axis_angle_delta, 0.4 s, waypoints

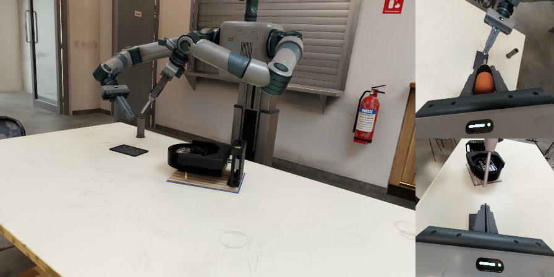R 646 -201 163, 0 77 -64, 100 -1 0, 2. L 638 -61 289, -1 -62 -78, -84 -42 35, 35. Base. Camera 1597 917 475, -78 -57 -26, -60 79 8

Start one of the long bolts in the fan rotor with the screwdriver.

right position: 0.0 0.0 0.0; rotation: -0.54 -0.53 0.65 0.1; gripper: 0.0
left position: 0.4 -2.7 -1.5; rotation: -0.95 -0.18 0.26 1.8; gripper: 2.5
base: 0.0 0.0 0.0
